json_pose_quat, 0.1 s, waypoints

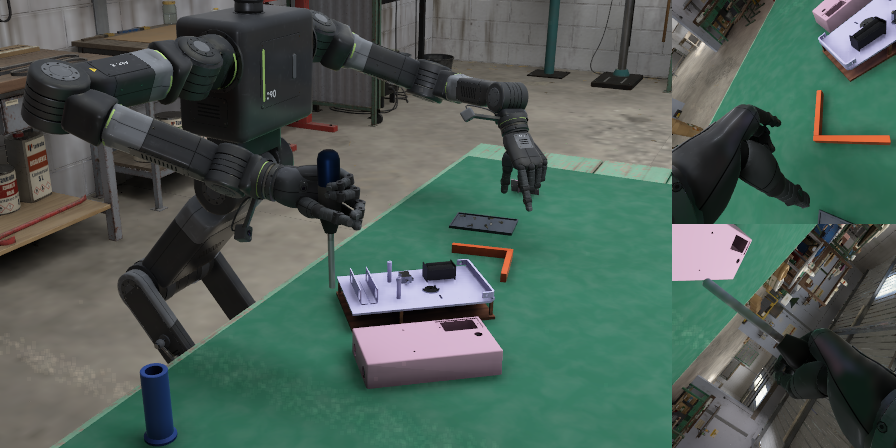R 489 -456 280, 87 -49 -8, 48 87 -12, 0, tips 16 47 122, 23 58 124, 5 52 124, -10 37 75, -22 36 73. L 551 188 123, 0 0 -100, -70 71 0, 72, tips 15 12 123, 15 -105 124, 7 -43 75, -10 -40 66, -21 -39 59. Base. Camera 1030 -1446 719, -46 81 -37, 87 49 -1
{"right": {"position": [0.489, -0.456, 0.280], "rotation": [0.643, 0.145, 0.721, -0.212], "gripper": 0.000, "thumb": [0.016, 0.047, 0.122], "index": [0.023, 0.058, 0.124], "middle": [0.005, 0.052, 0.124], "ring": [-0.010, 0.037, 0.075], "little": [-0.022, 0.036, 0.073]}, "left": {"position": [0.551, 0.188, 0.123], "rotation": [0.001, -0.380, 0.925, 0.001], "gripper": 0.072, "thumb": [0.015, 0.012, 0.123], "index": [0.015, -0.105, 0.124], "middle": [0.007, -0.043, 0.075], "ring": [-0.010, -0.040, 0.066], "little": [-0.021, -0.039, 0.059]}, "base": [0.000, 0.000, 0.000]}

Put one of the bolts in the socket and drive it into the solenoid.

{"right": {"position": [0.488, -0.457, 0.280], "rotation": [0.643, 0.141, 0.722, -0.213], "thumb": [0.016, 0.052, 0.121], "index": [0.023, 0.057, 0.123], "middle": [0.005, 0.049, 0.123], "ring": [-0.010, 0.041, 0.066], "little": [-0.021, 0.039, 0.059]}, "left": {"position": [0.551, 0.187, 0.124], "gripper": 0.071, "thumb": [0.016, 0.012, 0.123], "middle": [0.007, -0.043, 0.074]}}
